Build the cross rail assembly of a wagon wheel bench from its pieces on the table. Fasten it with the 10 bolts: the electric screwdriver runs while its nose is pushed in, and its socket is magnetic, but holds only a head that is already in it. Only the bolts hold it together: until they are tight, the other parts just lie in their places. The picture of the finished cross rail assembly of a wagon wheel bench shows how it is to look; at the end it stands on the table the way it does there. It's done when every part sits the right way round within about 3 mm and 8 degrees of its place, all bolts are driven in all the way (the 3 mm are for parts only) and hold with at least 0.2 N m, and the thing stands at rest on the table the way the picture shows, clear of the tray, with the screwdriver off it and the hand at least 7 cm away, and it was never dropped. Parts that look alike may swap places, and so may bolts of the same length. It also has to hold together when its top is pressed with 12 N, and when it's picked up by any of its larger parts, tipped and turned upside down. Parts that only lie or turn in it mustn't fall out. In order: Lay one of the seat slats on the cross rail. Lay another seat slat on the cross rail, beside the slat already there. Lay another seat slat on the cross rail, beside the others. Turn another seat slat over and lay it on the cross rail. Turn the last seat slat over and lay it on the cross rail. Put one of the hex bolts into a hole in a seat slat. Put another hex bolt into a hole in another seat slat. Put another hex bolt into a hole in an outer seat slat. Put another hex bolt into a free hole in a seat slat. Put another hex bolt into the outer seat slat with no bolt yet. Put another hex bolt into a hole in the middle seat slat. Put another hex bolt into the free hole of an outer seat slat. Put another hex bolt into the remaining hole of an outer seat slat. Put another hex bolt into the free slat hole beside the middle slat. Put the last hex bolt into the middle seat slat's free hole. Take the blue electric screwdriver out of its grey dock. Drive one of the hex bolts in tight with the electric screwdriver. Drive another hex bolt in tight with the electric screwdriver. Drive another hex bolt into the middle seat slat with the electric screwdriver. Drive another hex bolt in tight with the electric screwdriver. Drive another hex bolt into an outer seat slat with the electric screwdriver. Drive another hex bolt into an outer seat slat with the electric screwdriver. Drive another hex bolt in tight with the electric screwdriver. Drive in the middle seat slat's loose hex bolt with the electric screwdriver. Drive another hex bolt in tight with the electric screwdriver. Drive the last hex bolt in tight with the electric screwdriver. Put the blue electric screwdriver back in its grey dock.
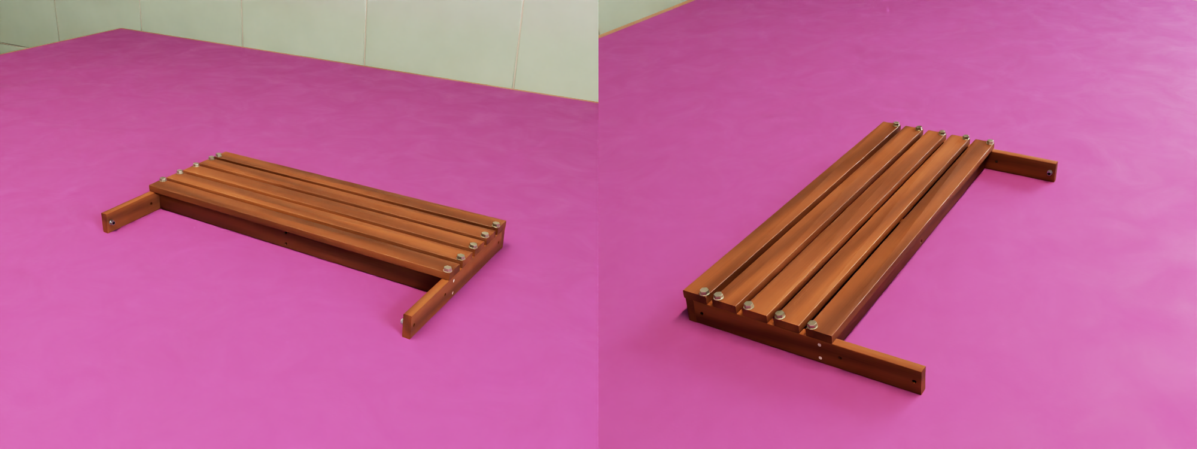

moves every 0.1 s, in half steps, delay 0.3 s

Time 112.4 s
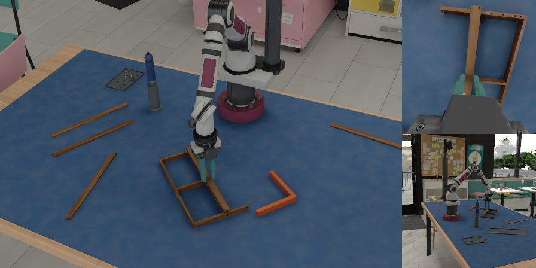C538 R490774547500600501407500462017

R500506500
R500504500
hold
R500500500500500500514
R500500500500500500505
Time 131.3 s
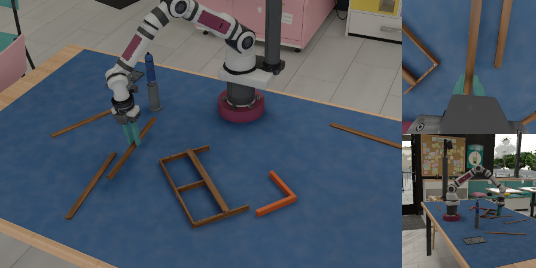C538 R437768583510599502405509529017

R586500434498462490500
R586500436496464490500
R586500436496464492500
R584500436496462492500
R578500440496466492500
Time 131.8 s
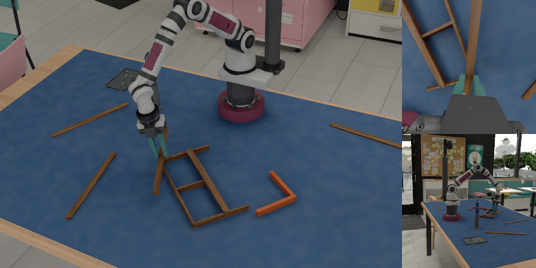C538 R460768566515599506401516495017

R570504446498470492500
R554514460498478494500
R536520474498486496500
R518522486498492498500
R504516494
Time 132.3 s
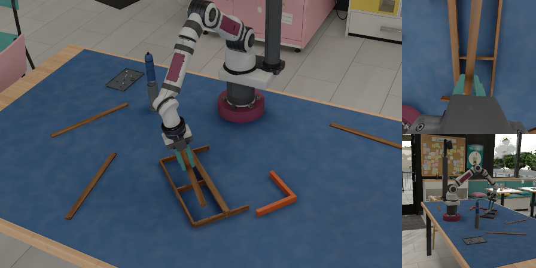C538 R479769552518598509408521467017

R500508498
R500502500
hold
hold
hold
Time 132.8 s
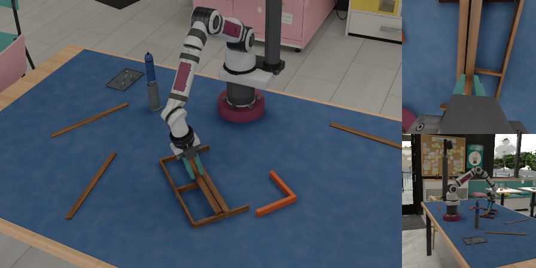C538 R481772551519598509409521463017

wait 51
R500502500
R498506500500500498500
R498510500
R500510500
R500506500
R500504500
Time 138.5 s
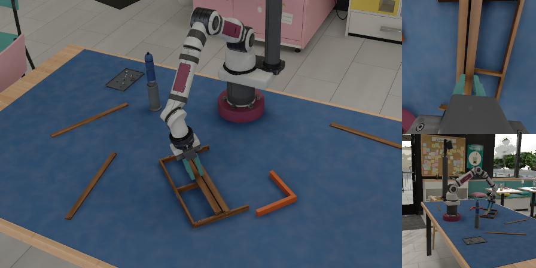C538 R481774551520598509410522463017

hold
R500500500500500500515
R500500500500500500505
hold
hold
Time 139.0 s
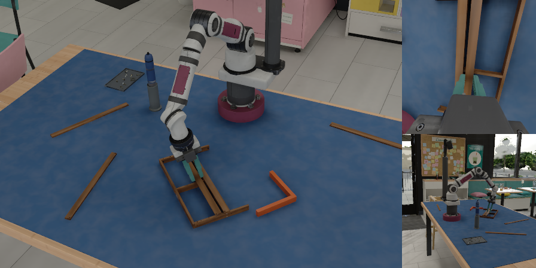C538 R481775551520598509410522463018

hold
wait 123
R500492500
R500480500
R496472504500502500500
R490470510500504500500
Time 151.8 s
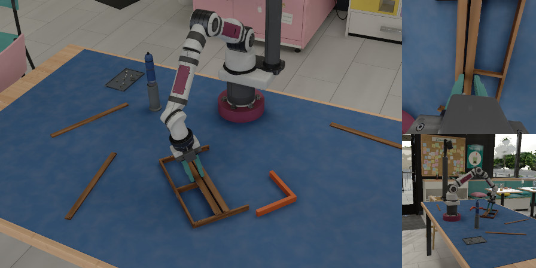C538 R481774551520598509410522463022

R474478526500510502500
R458488542502518504500
R442496558502524504500
R430498570502528504504
R422498576502530506500
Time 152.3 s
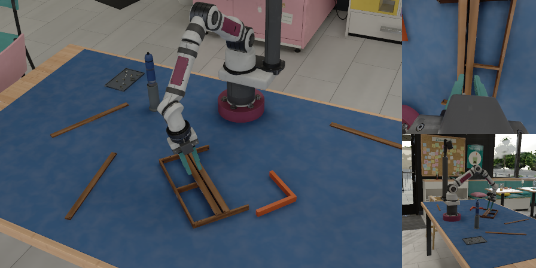C538 R476768556519598508407521471022

R420500576504532506500
R420502576504532506500
R420502580504532506500
R420502580504532508500
R420502578504530508500
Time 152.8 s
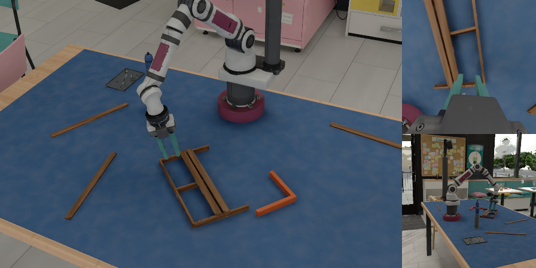C538 R458768573517598504402518495026

R422504578504530506500
R420506578504532506500
R420506576504532508500
R420504576504532508500
R420504578504530508500
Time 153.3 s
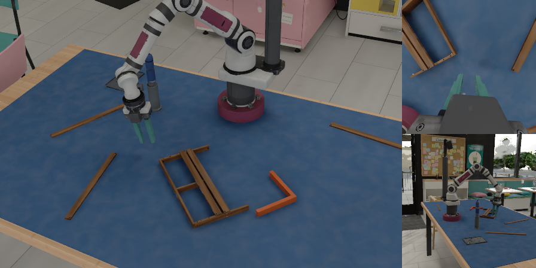C538 R437769593514599501404513523026

R420506580504530508500
R420508580504532508500
R420508578502532508500
R418508578502532508500
R420510578504532506500
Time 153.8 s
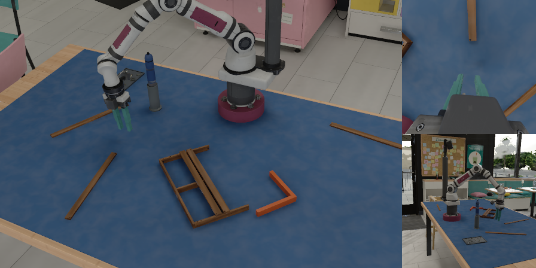C538 R416770613509600500414508550026

R420512576504530506500
R424512572504530508500
R434518562502526508500
R448524548502520506500
R468524530502512504500
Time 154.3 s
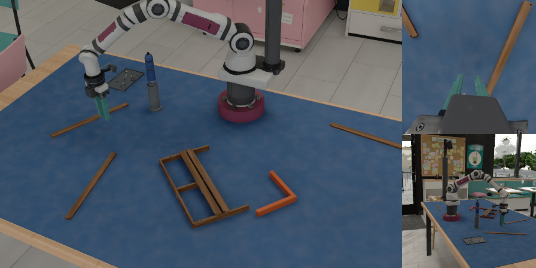C538 R393773635504600500433503575026

R484520514
R492514504
hold
hold
R500500500
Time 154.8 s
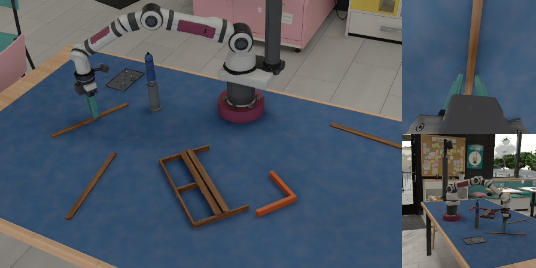C538 R385778642502600500441501581026

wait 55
R500502500500502500500
R500504500
R500508500
R500510500
R500508500500502500473
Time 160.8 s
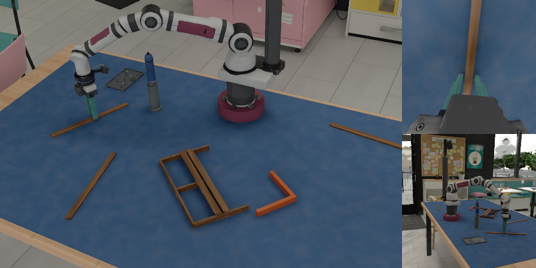C538 R385778642501600500442500581026

hold
hold
hold
hold
hold
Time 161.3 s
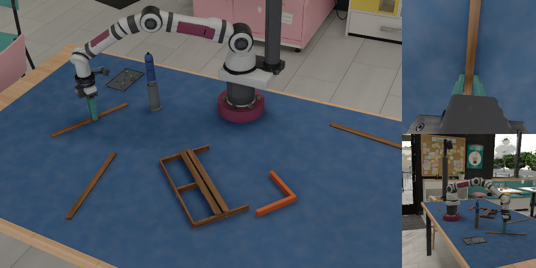C538 R385780642501600500442500582018

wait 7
R500498500
R500488500
R502474500
R502458498500498500500
R508452492500496500500
R518460480500492498500
R532476466500486496500
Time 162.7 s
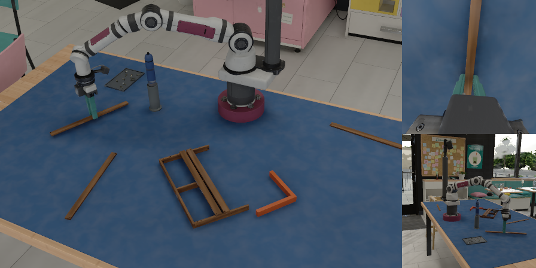C538 R385776642501600500442500582017

R550488448498480496500
R564496434498474494500
R570498426498470494500
R570500422498468492500
R572500420498468492500
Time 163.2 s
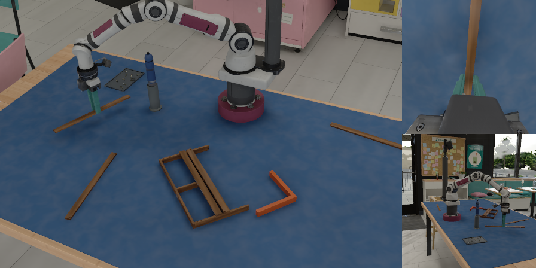C538 R395769632502600500430501572017

R574500420498468492500
R574500422496470494500
R574500424496470494500
R576500422498468492500
R576498422498468492500
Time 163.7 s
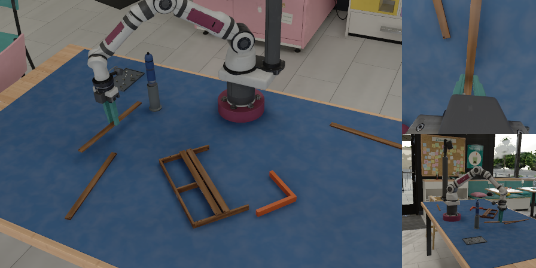C538 R415769611507600501413506549017

R574498420498468492500
R574500422496468494500
R574502420496468494500
R572500420496470492500
R572500422498470492500
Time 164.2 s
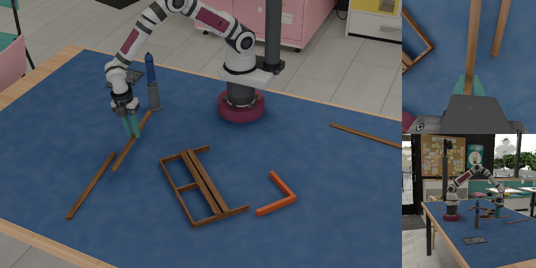C538 R433768593511599503404510525017

R574502422498468494500
R574502422496468494500
R574500420496468492500
R572498420496470492500
R572498424496470494500
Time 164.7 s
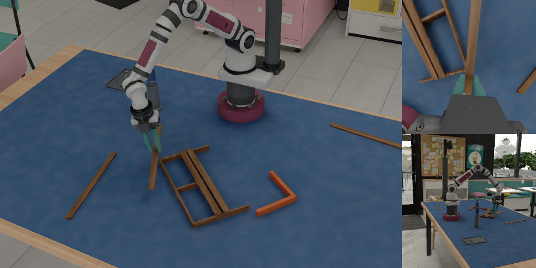C538 R452768573515599505401515496017

R568500428496472494500
R556504438498476494500
R540516454498482496500
R526524468498488498500
R512522484
